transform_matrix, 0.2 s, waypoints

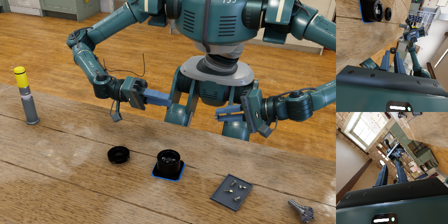R 405 -34 200, 0 100 0, -50 0 -87, 23. L 371 123 169, -1 -93 -36, -6 -36 93, 13. Base. Camera 1140 262 676, -78 -31 -55, -37 93 1
right matrix: 0.867 -0.499 -0.001 0.405 0.001 0.000 1.000 -0.034 -0.499 -0.867 0.001 0.200; gripper: 0.023
left matrix: 0.998 -0.062 -0.007 0.371 -0.029 -0.363 -0.931 0.123 0.056 0.930 -0.364 0.169; gripper: 0.013
base: 0.000 0.000 0.000

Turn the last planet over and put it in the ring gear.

right matrix: 0.867 -0.499 0.000 0.405 0.001 0.000 1.000 -0.034 -0.499 -0.867 0.001 0.200
left matrix: 0.996 0.086 -0.006 0.374 0.018 -0.273 -0.962 0.100 -0.085 0.958 -0.273 0.180; gripper: 0.008
